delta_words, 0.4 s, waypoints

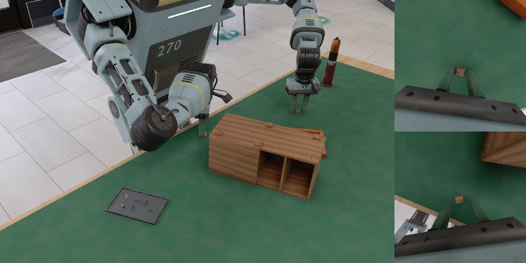R 15 719 1038, 0 100 0, -8 0 -100, 46. L 387 736 1191, 0 100 0, -100 0 -5, 31. Base. Camera 752, 0 58 82, 100 1 0

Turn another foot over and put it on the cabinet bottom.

R up 1 L down 6 tipnear 1 tipleft 1 B499501500
